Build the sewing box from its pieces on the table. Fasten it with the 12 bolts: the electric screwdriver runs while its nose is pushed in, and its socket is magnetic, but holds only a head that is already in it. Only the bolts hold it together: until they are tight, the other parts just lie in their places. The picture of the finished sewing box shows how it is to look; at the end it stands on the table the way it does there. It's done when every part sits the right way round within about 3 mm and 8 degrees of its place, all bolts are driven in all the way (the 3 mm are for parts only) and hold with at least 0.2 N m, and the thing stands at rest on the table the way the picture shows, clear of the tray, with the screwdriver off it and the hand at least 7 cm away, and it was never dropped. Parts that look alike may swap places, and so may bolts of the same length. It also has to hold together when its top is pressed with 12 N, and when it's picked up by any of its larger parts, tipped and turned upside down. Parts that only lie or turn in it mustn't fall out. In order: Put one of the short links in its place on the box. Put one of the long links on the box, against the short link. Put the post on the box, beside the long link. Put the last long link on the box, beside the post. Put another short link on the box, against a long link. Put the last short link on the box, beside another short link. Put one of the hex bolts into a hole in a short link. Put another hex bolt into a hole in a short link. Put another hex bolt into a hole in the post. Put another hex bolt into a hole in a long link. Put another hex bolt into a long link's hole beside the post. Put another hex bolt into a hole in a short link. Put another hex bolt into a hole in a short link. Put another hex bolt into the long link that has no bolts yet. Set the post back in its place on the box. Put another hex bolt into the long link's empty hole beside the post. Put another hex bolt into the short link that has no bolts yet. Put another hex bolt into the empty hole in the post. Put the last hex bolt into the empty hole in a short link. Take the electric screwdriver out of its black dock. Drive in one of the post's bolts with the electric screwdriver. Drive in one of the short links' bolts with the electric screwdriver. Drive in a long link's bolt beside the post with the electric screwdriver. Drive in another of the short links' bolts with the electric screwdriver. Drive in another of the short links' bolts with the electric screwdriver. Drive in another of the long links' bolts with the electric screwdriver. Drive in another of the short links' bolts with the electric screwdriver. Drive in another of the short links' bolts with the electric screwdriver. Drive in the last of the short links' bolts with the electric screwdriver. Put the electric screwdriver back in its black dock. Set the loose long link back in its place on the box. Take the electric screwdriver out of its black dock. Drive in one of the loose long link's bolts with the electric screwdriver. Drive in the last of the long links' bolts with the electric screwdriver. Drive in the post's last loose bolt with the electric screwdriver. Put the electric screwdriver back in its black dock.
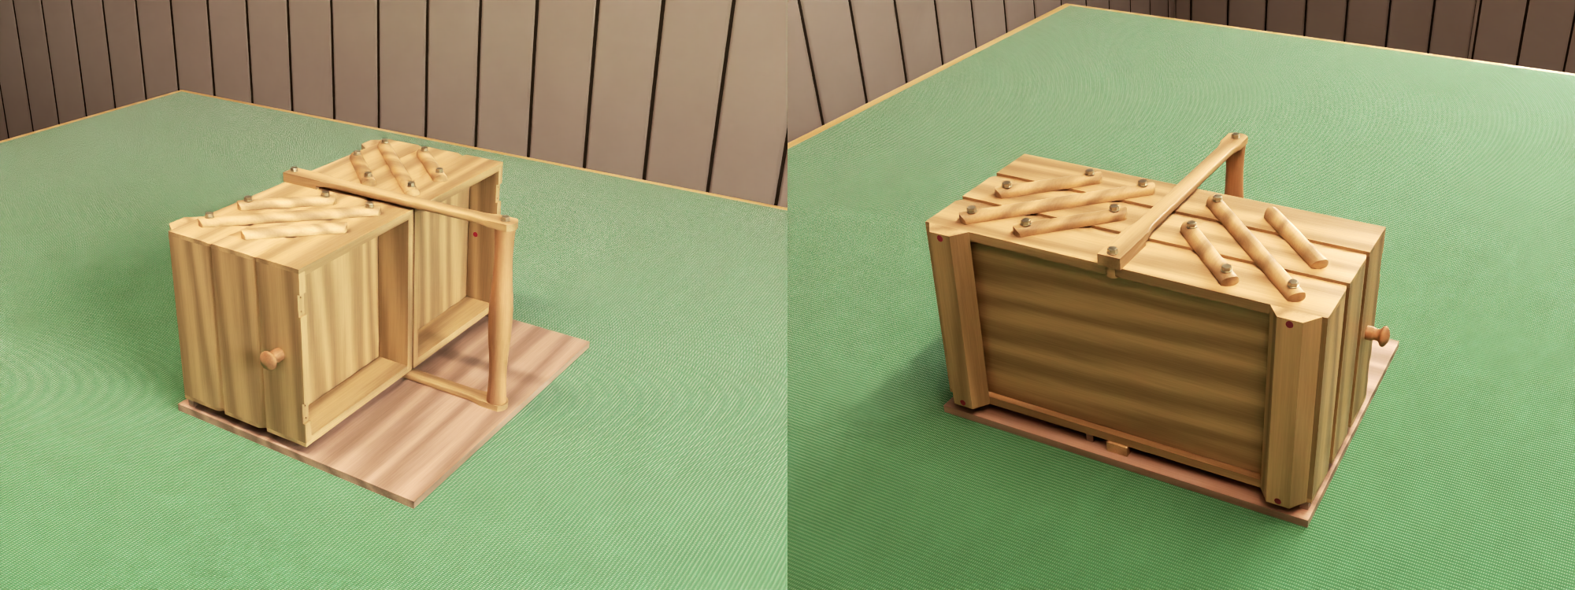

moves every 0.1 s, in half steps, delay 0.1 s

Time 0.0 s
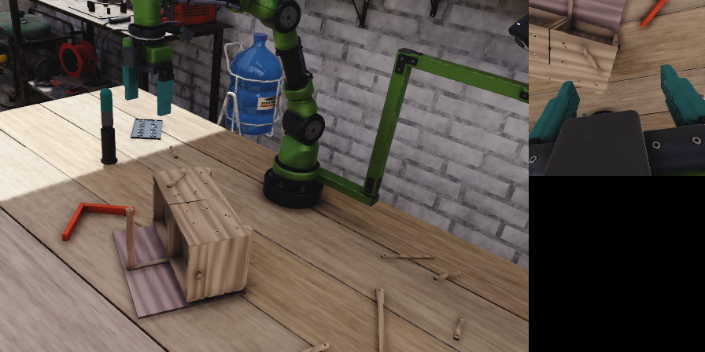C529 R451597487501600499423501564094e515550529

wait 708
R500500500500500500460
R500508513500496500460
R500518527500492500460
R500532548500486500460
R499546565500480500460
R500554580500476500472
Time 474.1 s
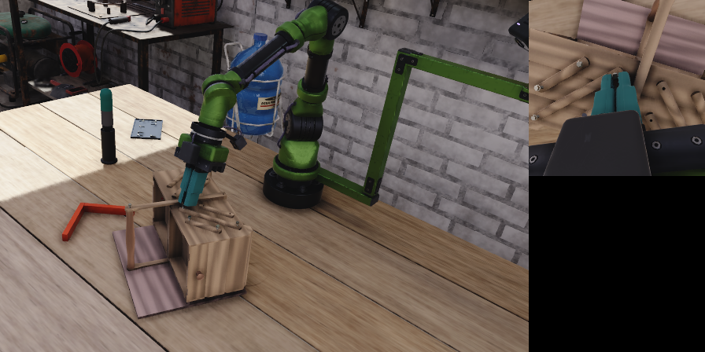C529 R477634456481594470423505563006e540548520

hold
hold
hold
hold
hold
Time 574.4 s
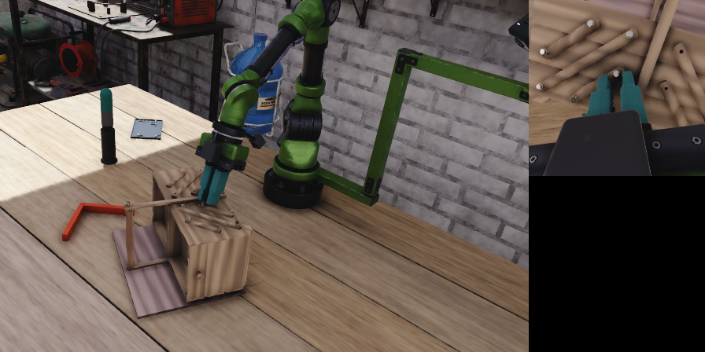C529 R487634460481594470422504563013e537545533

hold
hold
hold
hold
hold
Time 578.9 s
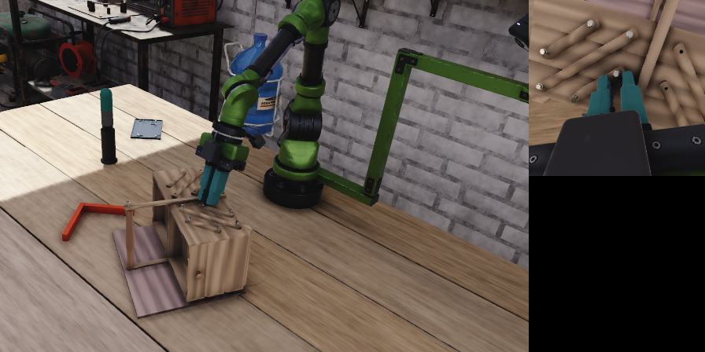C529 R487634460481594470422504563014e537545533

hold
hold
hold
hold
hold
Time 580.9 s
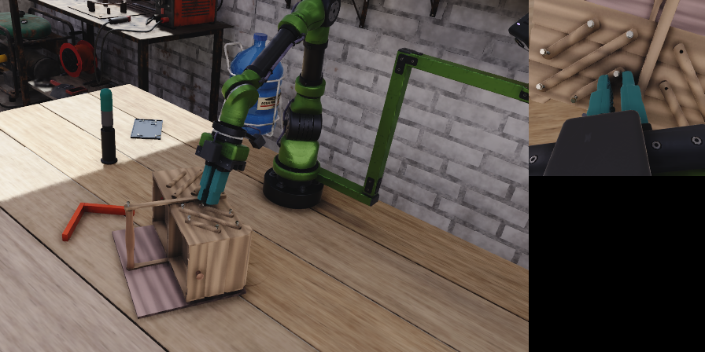C529 R487634460481594470422504563014e537545533

hold
hold
hold
hold
hold
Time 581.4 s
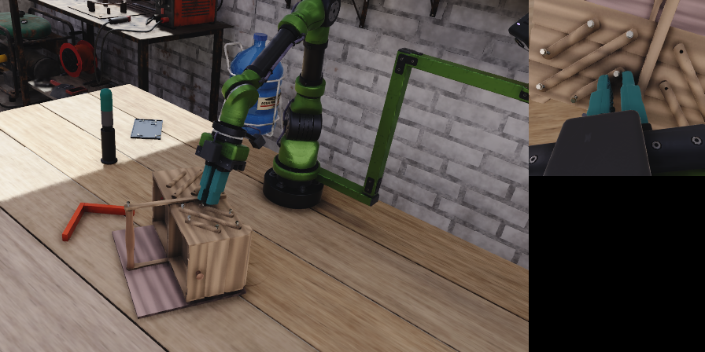C529 R487634460481594470422504563014e537545533

hold
hold
hold
hold
hold
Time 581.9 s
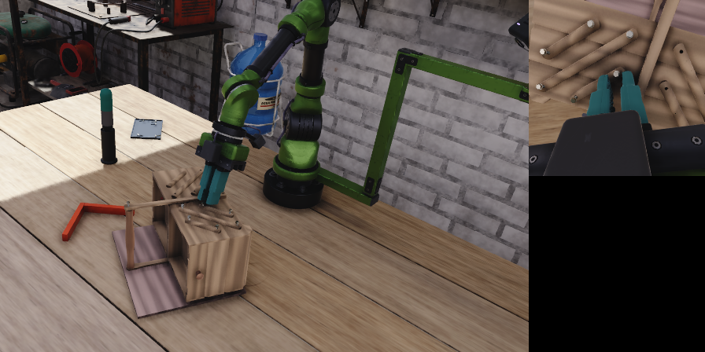C529 R487634460481594470422504563014e537545533

hold
hold
hold
hold
hold
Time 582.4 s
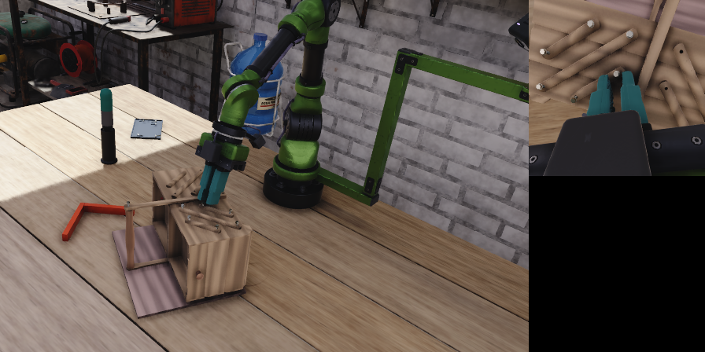C529 R487634460481594470422504563014e537545533

hold
hold
hold
hold
hold
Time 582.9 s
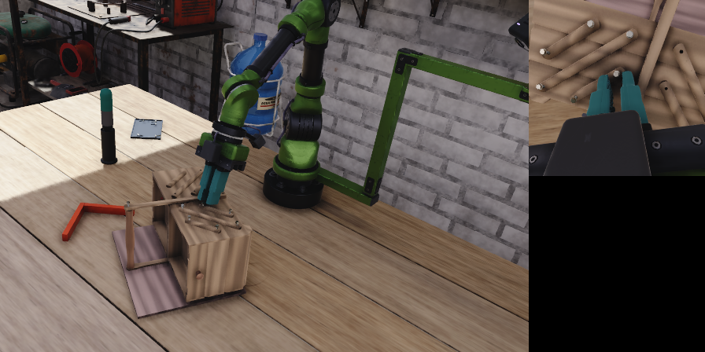C529 R487634460481594470422504563014e537545533

hold
hold
hold
hold
hold
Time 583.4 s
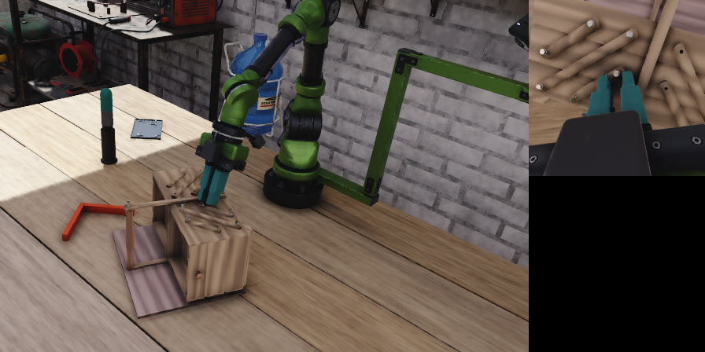C529 R487634460481594470422504563014e537545533

hold
hold
hold
hold
hold
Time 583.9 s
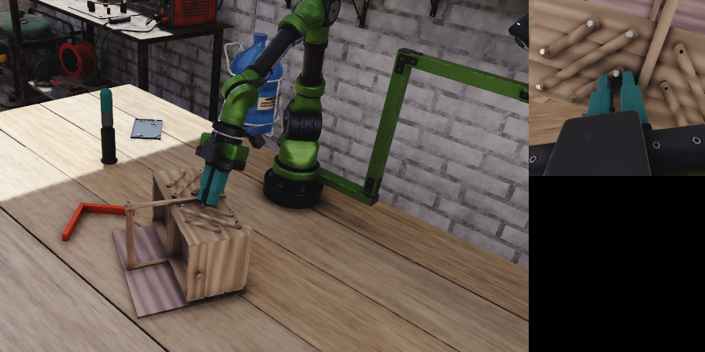C529 R487634460481594470422504563014e537545533

hold
hold
hold
hold
hold
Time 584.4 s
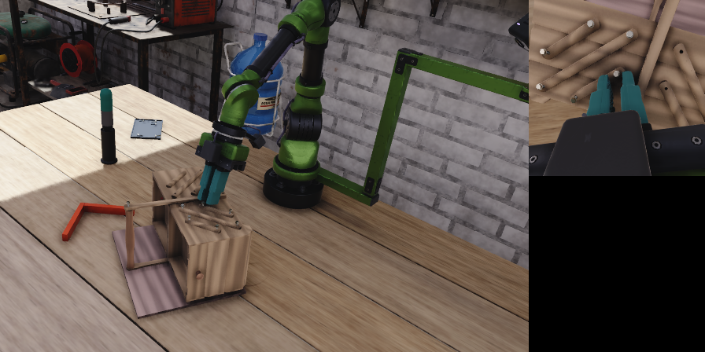C529 R487634460481594470422504563014e537545533

hold
hold
hold
hold
hold
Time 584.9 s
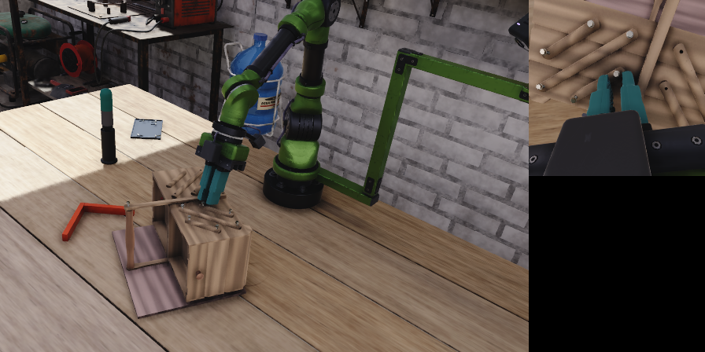C529 R487634460481594470422504563014e537545533

hold
hold
hold
hold
hold
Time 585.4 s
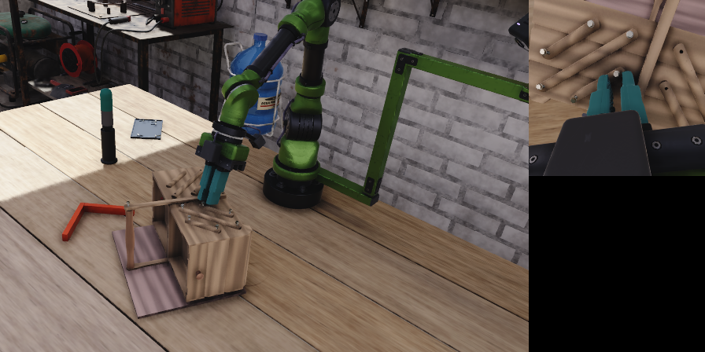C529 R487634460481594470422504563014e537545533

hold
hold
hold
hold
hold
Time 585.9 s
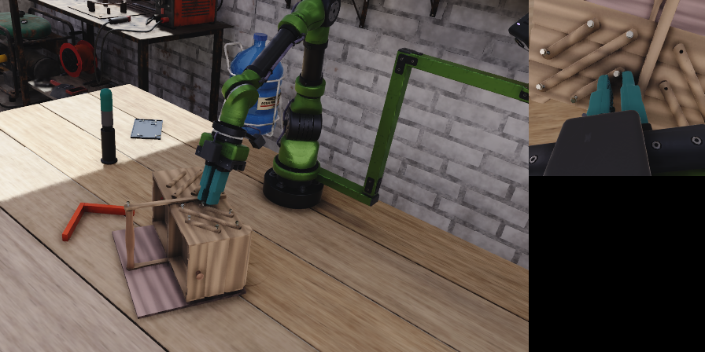C529 R487634460481594470422504563014e537545533

hold
hold
hold
hold
hold
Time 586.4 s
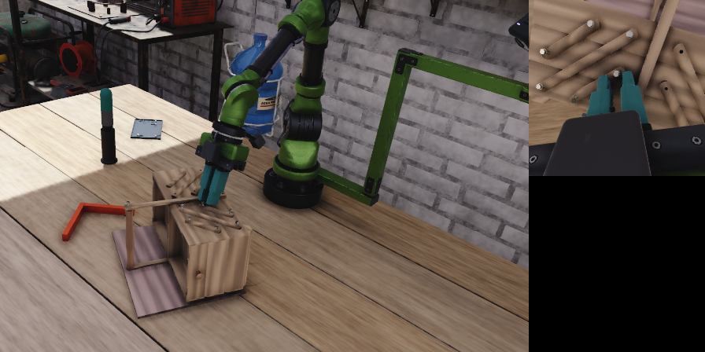C529 R487634460481594470422504563014e537545533

hold
hold
hold
hold
hold
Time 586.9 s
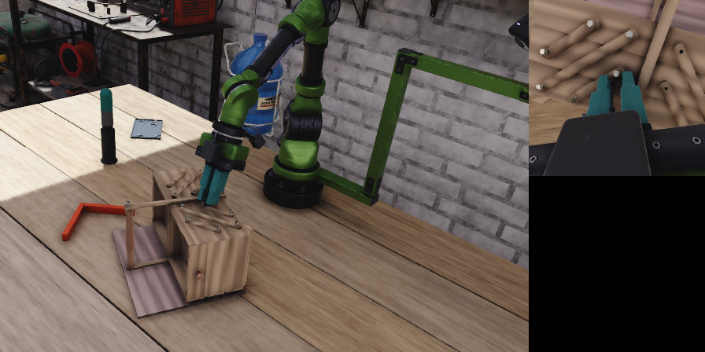C529 R487634460481594470422504563014e537545533

hold
hold
hold
hold
hold
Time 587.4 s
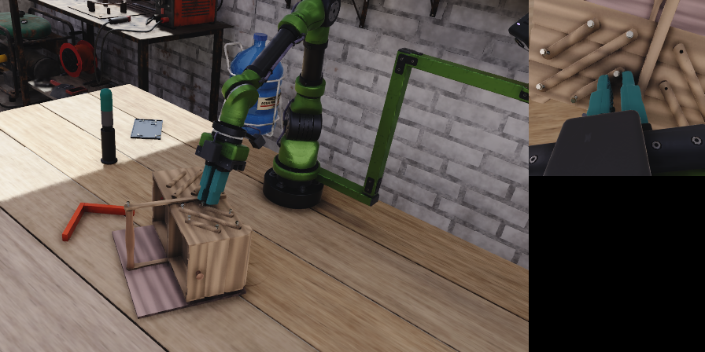C529 R487634460481594470422504563014e537545533

hold
hold
hold
hold
hold
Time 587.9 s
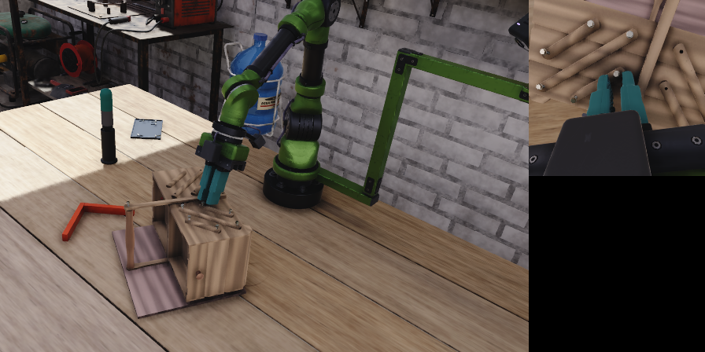C529 R487634460481593470422504563014e537545533

hold
hold
hold
hold
hold
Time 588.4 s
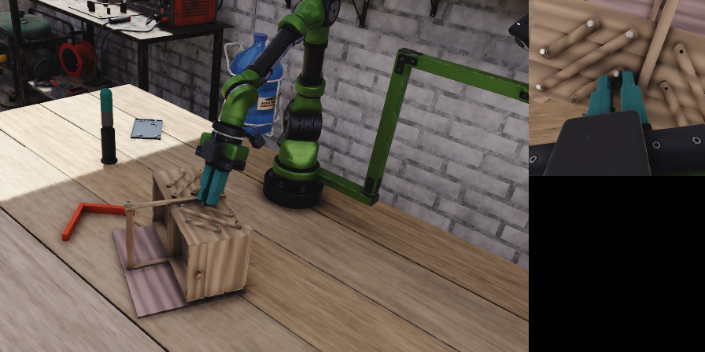C529 R487634460481593470422504563014e537545533

hold
hold
hold
hold
hold
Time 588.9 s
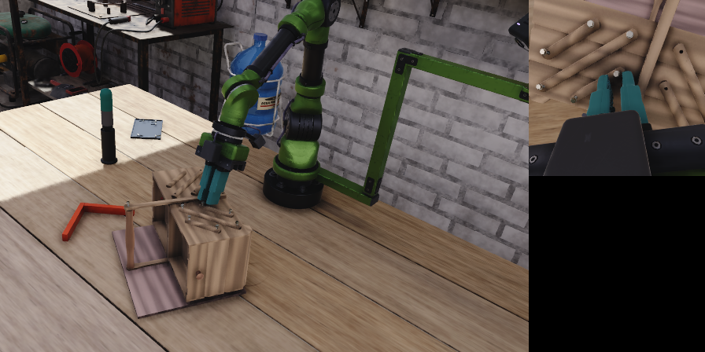C529 R487634460481593470422504563014e537545533

hold
hold
hold
hold
hold
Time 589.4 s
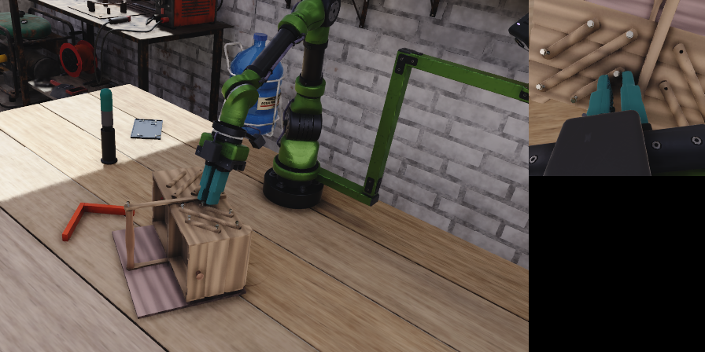C529 R487634460481593470422504563014e537545533

R499486503
R497468503500502500515
R497452505499512498500
R498446507501524496500
R489456518500532494500
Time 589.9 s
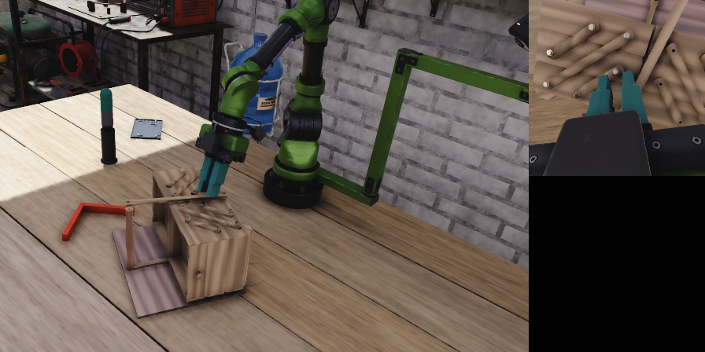C529 R486628461480594471425505566014e537545537

R478474532498536494500
R469488543498536494500
R467494548500536494500
R465498551500538494500
R465498549498538494500
